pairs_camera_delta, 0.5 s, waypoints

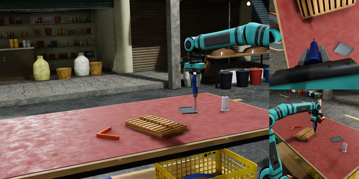R 337 -28 1699, 5 98 18, -62 -11 78, 35. Base. Camera 532, -5 -98 -19

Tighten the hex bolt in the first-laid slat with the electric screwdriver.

position x=-83 y=+40 z=-79 rotation rx=-0.3 ry=-0.1 rz=+0.6 grip=-10 | base forward=+0 left=+0 turn_left=+0.0
